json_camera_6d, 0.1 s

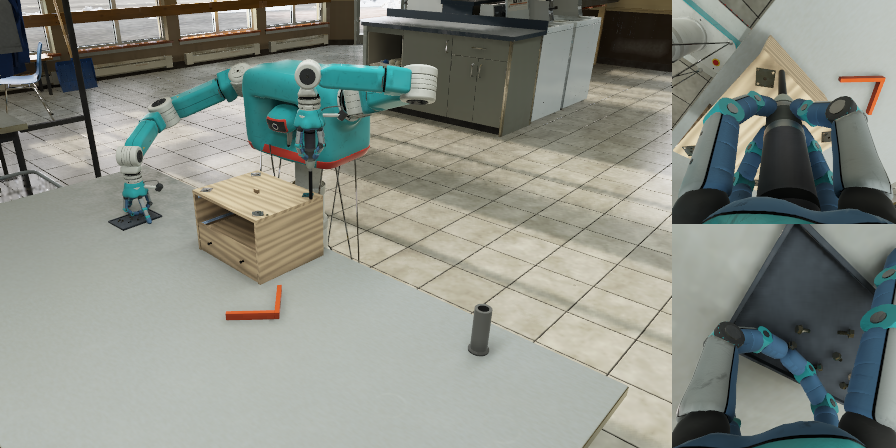R -681 -31 2000, 0 90 43, -77 27 -57, 0, tips 0 -6 110, 91 0 113, 0 6 110, -90 0 113. L -69 -190 1572, 1 91 41, 72 27 -63, 22, tips 0 16 122, 17 0 122, 0 -20 122, -19 0 122. Base. Camera 1588, 0 -90 -43
{"right": {"position": [-0.681, -0.031, 2.000], "rotation": [0.634, 0.327, -0.701, -0.773, 0.273, -0.573], "gripper": 0.000, "thumb": [0.000, -0.006, 0.110], "index": [0.091, 0.000, 0.113], "middle": [0.000, 0.006, 0.110], "ring": [-0.090, 0.000, 0.113]}, "left": {"position": [-0.069, -0.190, 1.572], "rotation": [0.690, -0.300, 0.658, 0.724, 0.274, -0.634], "gripper": 0.022, "thumb": [0.000, 0.016, 0.122], "index": [0.017, 0.000, 0.122], "middle": [0.000, -0.020, 0.122], "ring": [-0.019, 0.000, 0.122]}, "base": [0.000, 0.000, 0.000]}

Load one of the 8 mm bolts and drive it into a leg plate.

{"right": {"position": [-0.681, -0.030, 2.000], "rotation": [0.627, 0.330, -0.706, -0.779, 0.270, -0.566], "gripper": 0.000, "thumb": [0.000, -0.003, 0.108], "index": [0.088, 0.000, 0.115], "middle": [0.000, 0.000, 0.106], "ring": [-0.087, 0.000, 0.115]}, "left": {"position": [-0.068, -0.185, 1.573], "rotation": [0.690, -0.304, 0.657, 0.724, 0.272, -0.634], "gripper": 0.008, "thumb": [-0.001, -0.008, 0.106], "index": [-0.017, 0.007, 0.096], "middle": [-0.004, 0.010, 0.102], "ring": [0.018, 0.007, 0.094]}, "base": [0.000, 0.000, 0.000]}
